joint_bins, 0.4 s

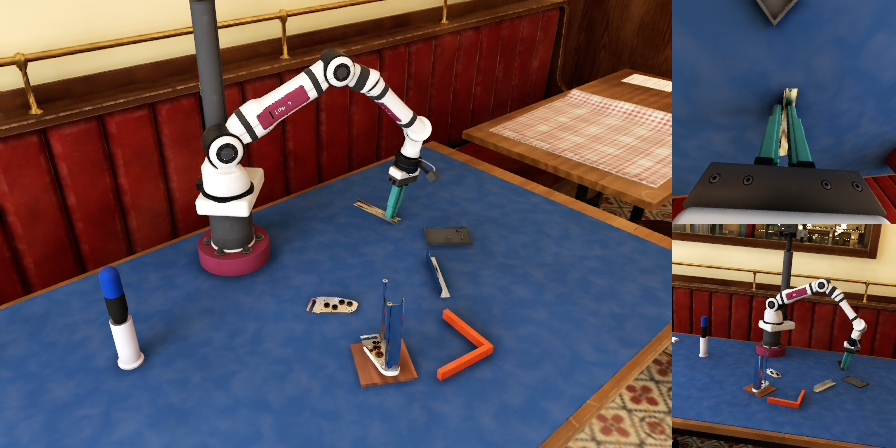R joints -27 56 79 -14 67 -133, 377 213 16, -22 -4 -97, -64 -75 18, 8. Camera 354 -1134 804, -8 85 -52, 100 9 0

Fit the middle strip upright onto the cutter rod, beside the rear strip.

128 128 128 129 127 128 0
